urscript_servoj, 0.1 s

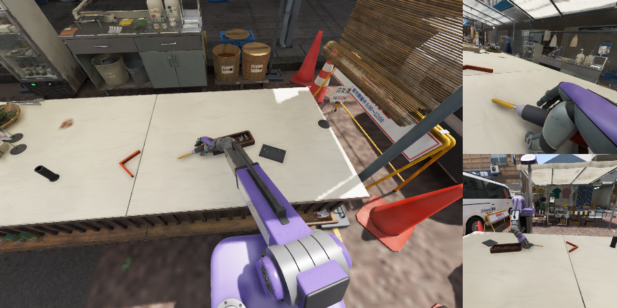R joints -13 66 161 71 -37 -57, 705 300 788, -3 56 -83, 86 43 27, 54, tips 15 13 122, 21 82 123, 4 82 123, -12 83 120, -28 84 106. Torso joints 683. Base. Head -5 54. Camera 29 165 1653, 58 -5 -81, -9 -100 0
servoj([-0.2226, 1.1445, 0.161, 1.2462, -0.6509, -0.9973])
rq_move(108)
set_thumb([0.015, 0.013, 0.122])
set_index([0.021, 0.082, 0.123])
set_middle([0.004, 0.082, 0.123])
set_ring([-0.012, 0.083, 0.120])
set_little([-0.028, 0.084, 0.106])
set_torso([0.683])
set_base([0.000, 0.000, 0.0000])
set_head([-0.0877, 0.9425])

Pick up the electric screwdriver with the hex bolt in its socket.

servoj([-0.2238, 1.1398, 0.164, 1.2504, -0.6477, -1.0039])
rq_move(123)
set_thumb([0.015, 0.016, 0.122])
set_index([0.021, 0.077, 0.123])
set_middle([0.004, 0.078, 0.123])
set_ring([-0.012, 0.080, 0.120])
set_little([-0.028, 0.080, 0.107])
